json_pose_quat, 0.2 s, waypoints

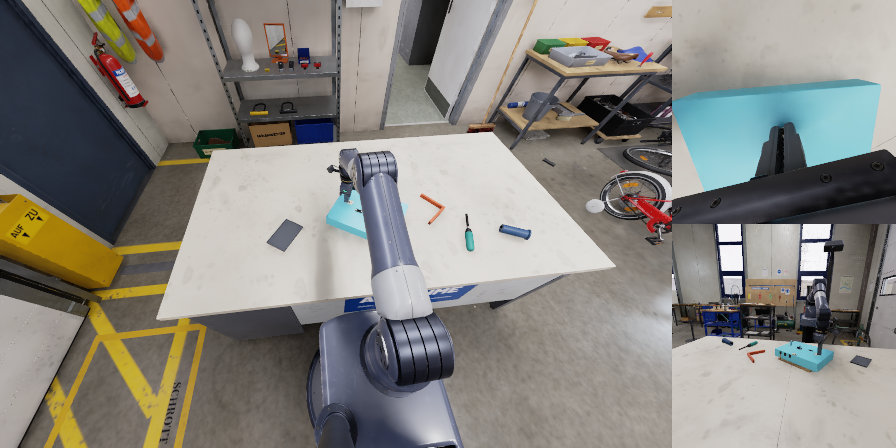R 699 25 82, 0 0 -100, 94 -34 0, 5. Base. Head -6 54. Camera 15 146 843, 58 -6 -81, -10 -99 0
{"arm": {"position": [0.699, 0.025, 0.082], "rotation": [0.001, -0.818, -0.576, 0.002], "gripper": 0.005}, "base": [0.000, 0.000, 0.000], "head": [-0.103, 0.941]}

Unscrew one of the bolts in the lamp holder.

{"arm": {"position": [0.699, 0.024, 0.081], "rotation": [0.001, -0.677, -0.736, 0.003], "gripper": 0.000}}
